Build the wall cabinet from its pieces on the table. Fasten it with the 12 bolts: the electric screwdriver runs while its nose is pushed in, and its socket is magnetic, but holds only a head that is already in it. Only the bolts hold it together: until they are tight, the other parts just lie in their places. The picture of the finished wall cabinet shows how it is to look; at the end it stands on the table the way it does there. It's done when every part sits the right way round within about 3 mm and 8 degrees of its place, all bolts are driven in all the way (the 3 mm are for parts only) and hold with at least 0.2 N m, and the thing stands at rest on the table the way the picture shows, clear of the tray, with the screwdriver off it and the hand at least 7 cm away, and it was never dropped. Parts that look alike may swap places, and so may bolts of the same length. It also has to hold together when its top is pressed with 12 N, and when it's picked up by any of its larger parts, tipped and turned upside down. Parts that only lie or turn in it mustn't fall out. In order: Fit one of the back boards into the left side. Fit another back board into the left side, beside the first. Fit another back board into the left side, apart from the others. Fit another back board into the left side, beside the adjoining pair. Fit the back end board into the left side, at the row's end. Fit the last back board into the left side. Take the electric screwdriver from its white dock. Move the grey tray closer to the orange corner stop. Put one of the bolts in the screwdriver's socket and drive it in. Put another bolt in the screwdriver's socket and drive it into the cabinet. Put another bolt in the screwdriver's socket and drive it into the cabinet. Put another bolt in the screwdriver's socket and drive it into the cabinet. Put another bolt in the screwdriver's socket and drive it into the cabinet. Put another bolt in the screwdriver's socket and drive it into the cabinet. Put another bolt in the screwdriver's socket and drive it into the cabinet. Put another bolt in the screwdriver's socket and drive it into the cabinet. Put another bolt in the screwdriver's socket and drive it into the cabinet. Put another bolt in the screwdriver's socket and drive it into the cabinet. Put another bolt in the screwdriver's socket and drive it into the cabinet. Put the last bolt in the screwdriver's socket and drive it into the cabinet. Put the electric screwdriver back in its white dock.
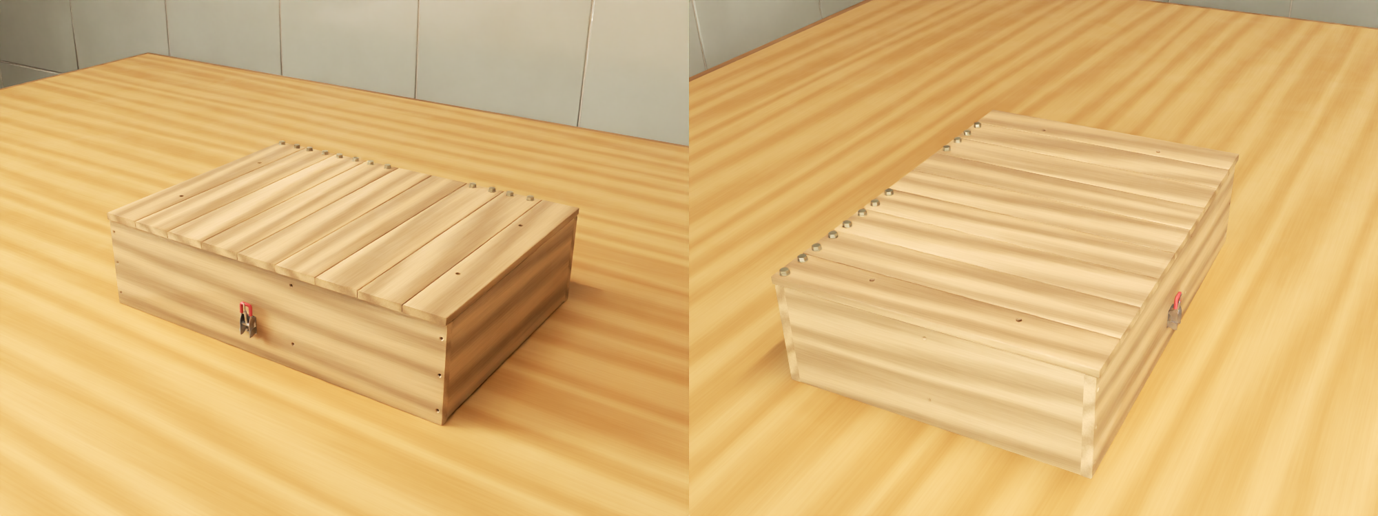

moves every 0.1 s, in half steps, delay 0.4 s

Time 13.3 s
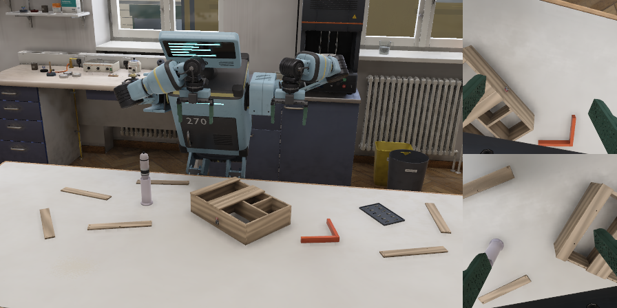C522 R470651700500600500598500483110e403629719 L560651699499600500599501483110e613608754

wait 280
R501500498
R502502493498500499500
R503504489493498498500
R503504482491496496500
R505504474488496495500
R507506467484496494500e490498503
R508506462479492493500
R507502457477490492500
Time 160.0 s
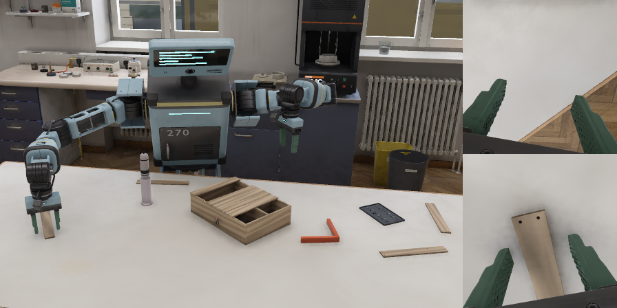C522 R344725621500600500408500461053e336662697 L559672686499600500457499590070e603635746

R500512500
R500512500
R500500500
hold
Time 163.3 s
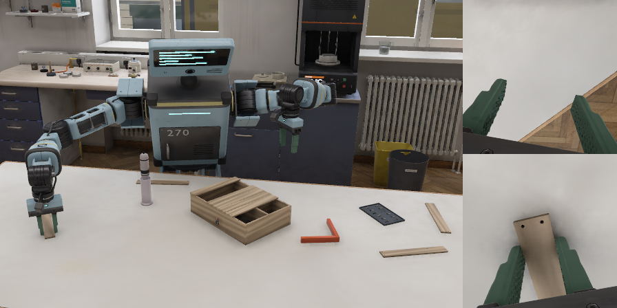C522 R345727621500600500408500461034e337663697 L559672686499600500457499590070e603635746

R548446499500530500500
R572456499500536500500
R591464500500540500500
R601468499500542500500
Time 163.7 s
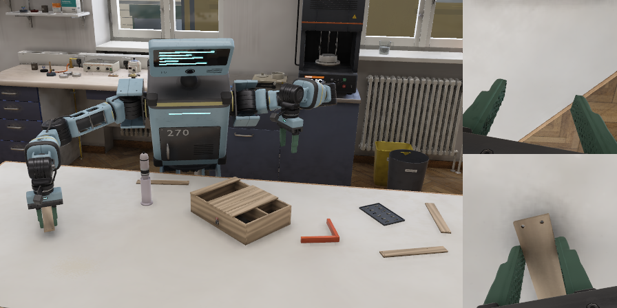C522 R347718621500600499406500466034e336661697 L559672686499600500457499590070e603635746

R603470496500542500500
R602470494500540500500
R601470497500540500500
R599472499500542500500
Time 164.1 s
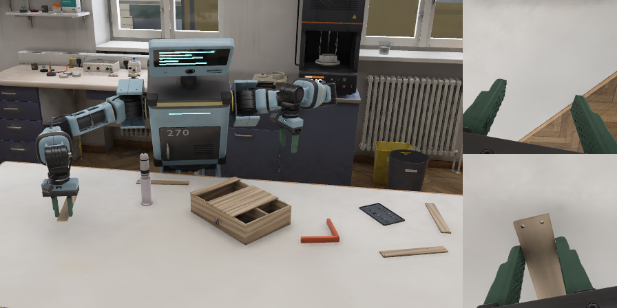C522 R363709621500600499400500493034e338658694 L559672686499600500457499590070e603635746

R599474499500542500500e548488464
R597472498500540500500
R595472497498538501500
R580476496498532499500
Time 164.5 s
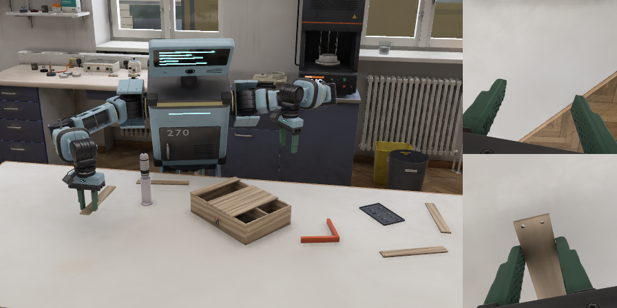C522 R385702620499600499403500524034e346658687 L559672686500600500457499590070e603635746

R556486499499522498500
R531492500499514498500
R512496499
hold
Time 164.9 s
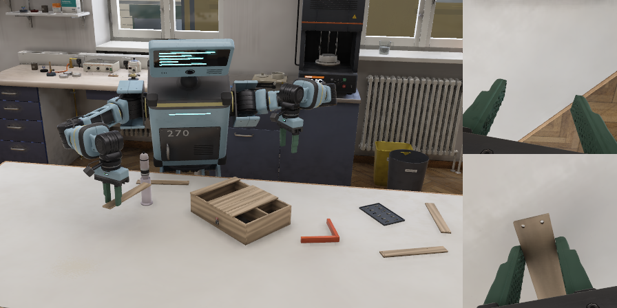C522 R406697619499600498414500551034e357655679 L560672686500600500457499590070e603635746

hold
hold
hold
hold
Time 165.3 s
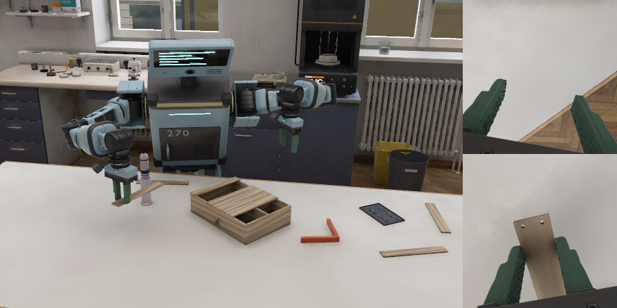C522 R412695619499600498419500558034e363655676 L559672686499600500457499590070e603635746

B499503499
B496508498
B494513496
B491517495
B489522493
B488526492
B487529491
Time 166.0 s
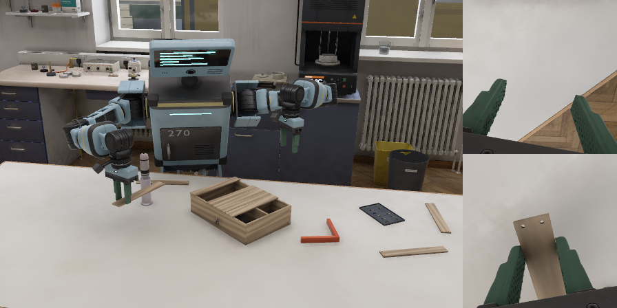C522 R413695620499600498419501558034e364655677 L561672686500600500457499590070e605635747

B485531490
B484533490
B483536489
B483537489
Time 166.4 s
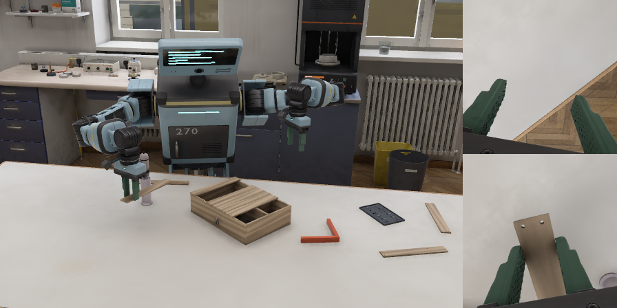C522 R419695627499600498420501560034e370655685 L568672690500600500459499591070e613635749

B482537488
B482537488
B483536489
B484535489
